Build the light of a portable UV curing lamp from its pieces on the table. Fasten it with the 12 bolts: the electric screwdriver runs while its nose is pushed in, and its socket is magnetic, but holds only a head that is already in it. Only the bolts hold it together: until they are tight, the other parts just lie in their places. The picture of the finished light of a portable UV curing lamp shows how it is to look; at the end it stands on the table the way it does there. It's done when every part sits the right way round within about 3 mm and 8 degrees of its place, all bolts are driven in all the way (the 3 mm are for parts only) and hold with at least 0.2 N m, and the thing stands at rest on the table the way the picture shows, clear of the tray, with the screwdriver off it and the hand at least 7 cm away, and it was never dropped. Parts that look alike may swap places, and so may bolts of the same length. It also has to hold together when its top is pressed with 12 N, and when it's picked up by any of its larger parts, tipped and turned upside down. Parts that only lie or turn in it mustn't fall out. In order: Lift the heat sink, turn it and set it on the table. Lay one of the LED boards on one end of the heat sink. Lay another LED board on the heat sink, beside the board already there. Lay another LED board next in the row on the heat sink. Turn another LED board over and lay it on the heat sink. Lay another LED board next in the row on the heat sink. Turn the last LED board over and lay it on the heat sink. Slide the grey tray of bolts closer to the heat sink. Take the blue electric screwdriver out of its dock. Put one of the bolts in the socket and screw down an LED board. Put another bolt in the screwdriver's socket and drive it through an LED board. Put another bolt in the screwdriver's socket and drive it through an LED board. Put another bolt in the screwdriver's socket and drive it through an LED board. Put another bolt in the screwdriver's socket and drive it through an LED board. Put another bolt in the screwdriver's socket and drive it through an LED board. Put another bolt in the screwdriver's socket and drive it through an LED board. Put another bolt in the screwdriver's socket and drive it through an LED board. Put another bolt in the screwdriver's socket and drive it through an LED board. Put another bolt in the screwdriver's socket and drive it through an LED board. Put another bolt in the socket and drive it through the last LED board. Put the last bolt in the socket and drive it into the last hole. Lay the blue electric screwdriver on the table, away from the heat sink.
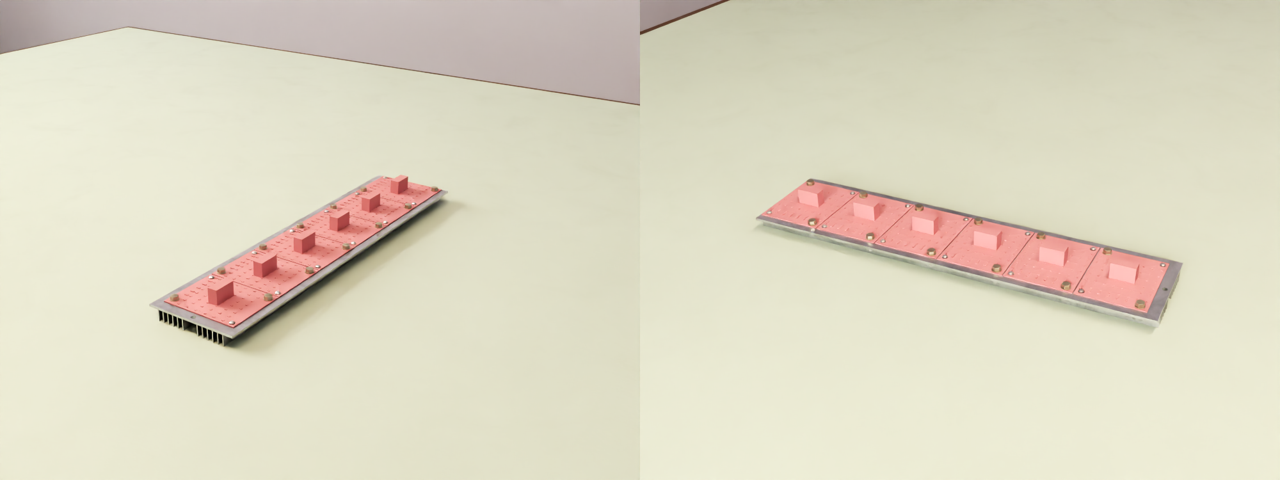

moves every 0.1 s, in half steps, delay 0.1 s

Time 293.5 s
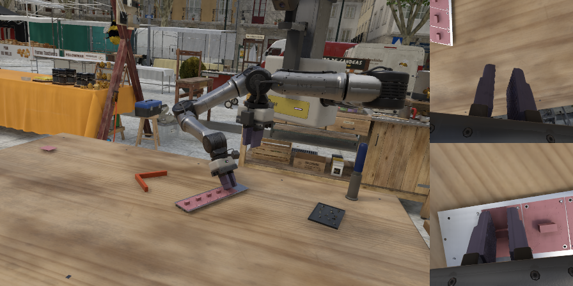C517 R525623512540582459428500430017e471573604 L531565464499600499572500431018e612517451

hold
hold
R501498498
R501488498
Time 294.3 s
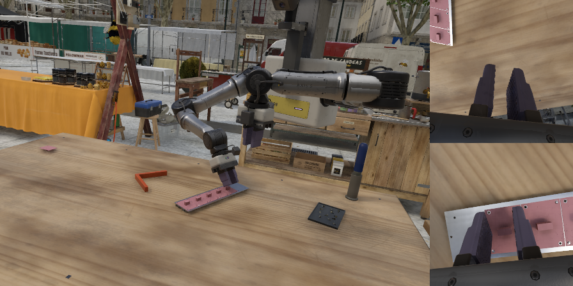C517 R525618512540582459428500430028e470570604 L531565464499600499572500431018e612516451

R498456499
R500476500
R500490500
hold
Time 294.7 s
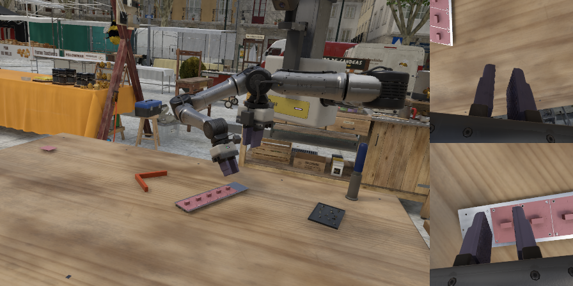C517 R525608513540582459428500430028e468566604 L531565464499600499572500431018e612516451

hold
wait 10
B506503506
B517509516
B530516529
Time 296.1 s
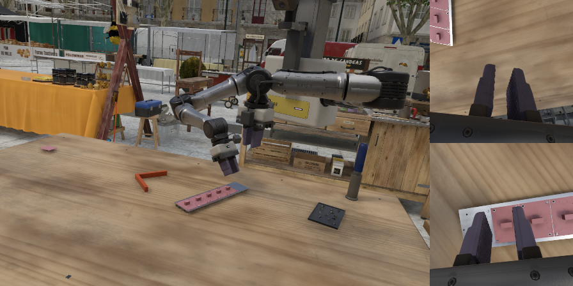C517 R525608512541582459429500430028e467566602 L531565464499600499572500431018e613516450

B541521540
B550524549
B556525554
B559524555
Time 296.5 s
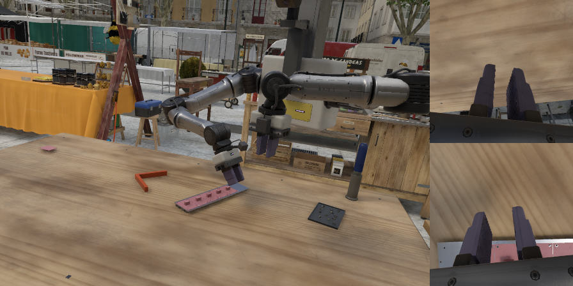C517 R528608488545582463437500423028e462566572 L540565440499600499579500439018e622516436

B558520553
B552516548
B543512539
B531507528
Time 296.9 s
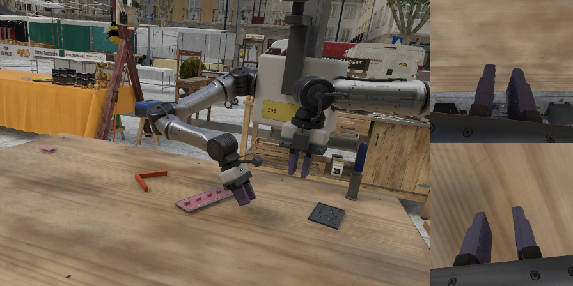C517 R534608454550582471449500414028e455566528 L553564408499600498588500452018e635517418

B517503516
hold
hold
hold
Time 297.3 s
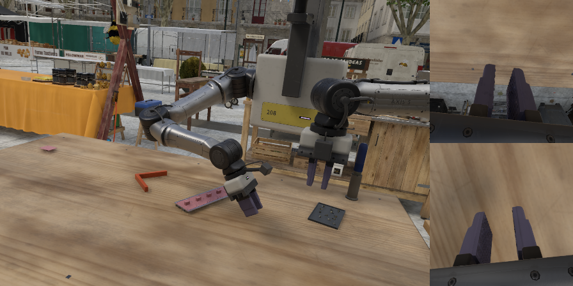C517 R536608443551582474454500411028e454565512 L558565398499600499590500457018e640517412

hold
hold
hold
hold
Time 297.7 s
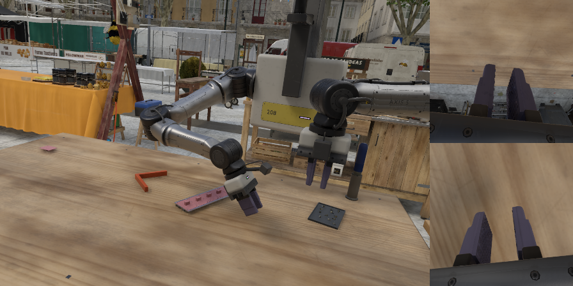C517 R537608444551582473454500411028e454566513 L558565399499600499590500457018e639516412

hold
hold
hold
hold
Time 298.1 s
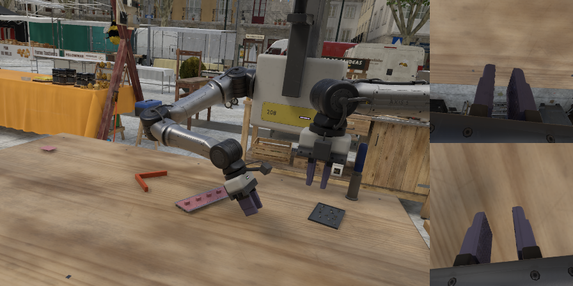C517 R537608444551582474454500411028e454566512 L558565399499600499590500457018e639516412

hold
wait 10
R496500503500502500540 L500496500
R486498510504504502540 L500476500
R469492520507510504540 L500456500
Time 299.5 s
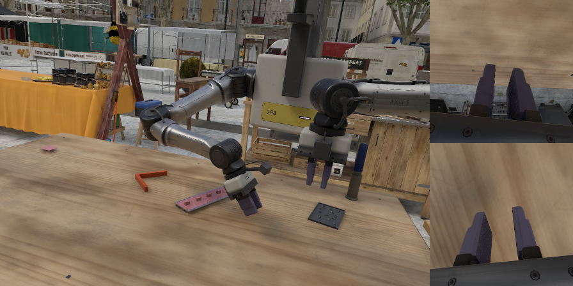C517 R536608444551582473453500412028e454566513 L558564399500600499590500457018e639516412

R448484534512518506540 L501446498
R430480547518526509540 L501450498
R419480557520530510540 L500470500
R411480562519532512539 L500490500
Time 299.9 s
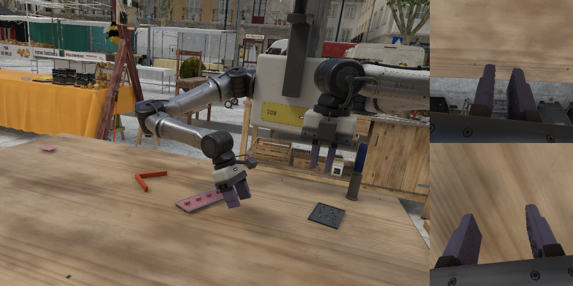C517 R525605452543587475441506420059e448562519 L558554399499600499590500457018e640512413

R409482566520532513500
R408482565519534512500e461456574
R409484563518534514500
R408484565516534513500 L500500500
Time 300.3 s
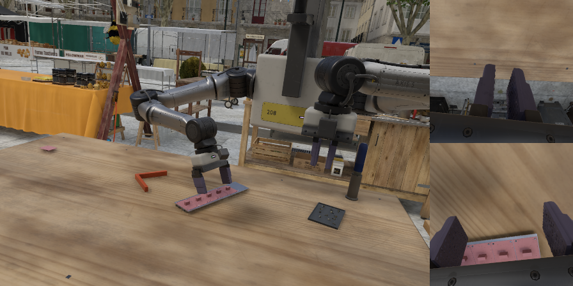C517 R506601465529593477423509437093e439554535 L558554399499600499590500457018e640512413

R409480563516534513500
R409476561513536514500
R410476559512536515500
R411478562510536514500
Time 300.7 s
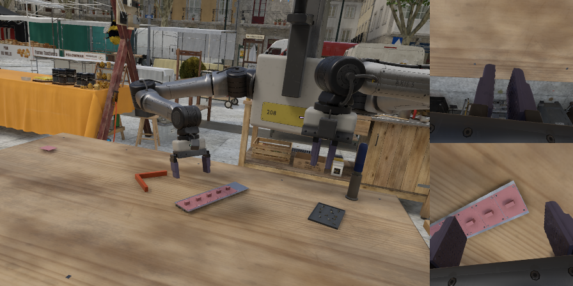C517 R487597478515597481409506459093e434547551 L558554399499600499590500457018e640512413

R413478563510536514500
R413478563508536515500
R409478561507536517500
R409478563507536517500
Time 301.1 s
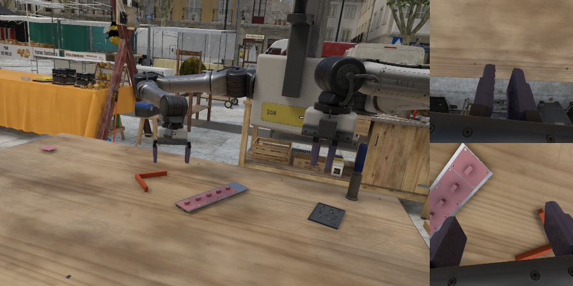C517 R468592491500599485401498485093e433540569 L558554399499600499590500457018e640512413

R409476561505536516500
R412476560503536515500
R411478562502536517500
R409478566501536519500
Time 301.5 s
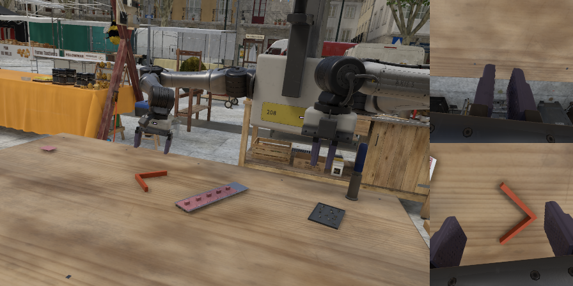C517 R449587504486598490401487511093e435534585 L558554399499600499590500457018e640512413

R411478566499536520500
R412476565497536519500
R412476565497534519500
R411474566497534519500
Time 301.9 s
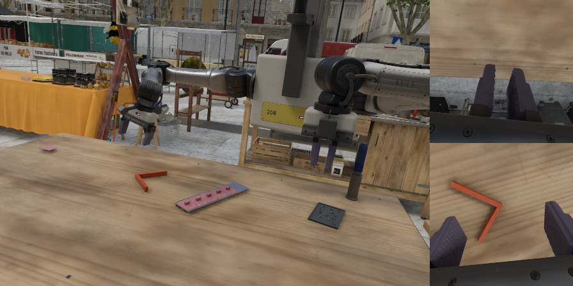C517 R430582517471595495410474536093e440529599 L558554399499600499590500457018e640512413

R410472568494534520500e530486552
R408472567493534521500 Le500496500
R408476565492534520500e525492538
R409476561491534522500 Le500494500
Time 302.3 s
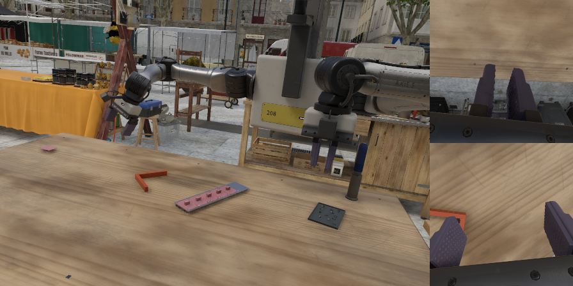C517 R411576531457590500426465557093e446525610 L558553399499600499590500457018e640512413

R411478562491532522500e519502528
R410472564488532523500
R412478560488530523500
R412472560488530523500
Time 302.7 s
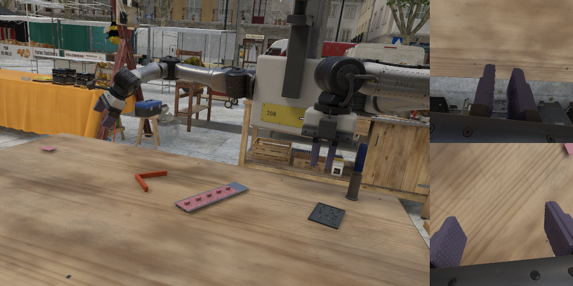C517 R392572544444583504448461576093e450523616 L558554399500600499590500457018e640512413

R410472559486530522500
R409470561484530523500e506504510
R410472564483528525500
R410472564483526525500
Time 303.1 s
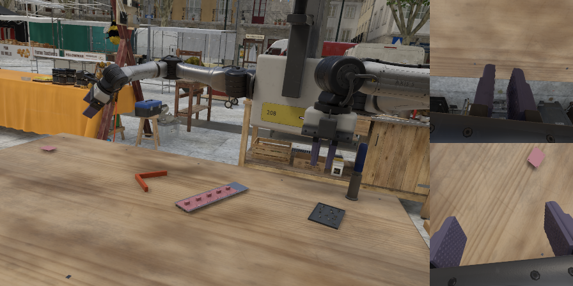C517 R374566557433574509472463589093e452523618 L558553399499600499590500457018e640512413

R410474564483526525500
R411472562482526527500
R413472563482524527500
R415472564480522526500
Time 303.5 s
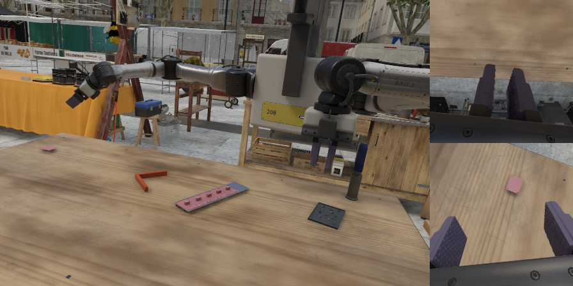C517 R355560570423563514495472596093e452523618 L558554399499600499590500457018e640511413

R416472562479522527500e486514484
R415474559479520527500
R419474555479518527500
R427476550481516524500
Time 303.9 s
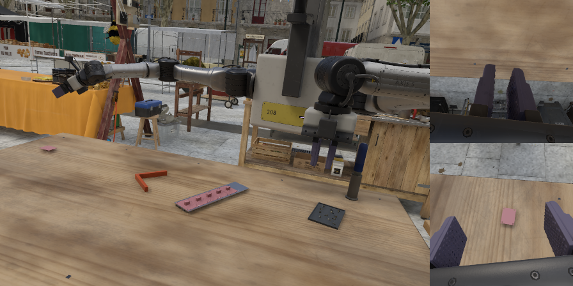C517 R337555584415550518514488598093e449526614 L558554399499600499590500457018e640511413

R445482537484512519500
R464488522489508512500
R483496507
hold
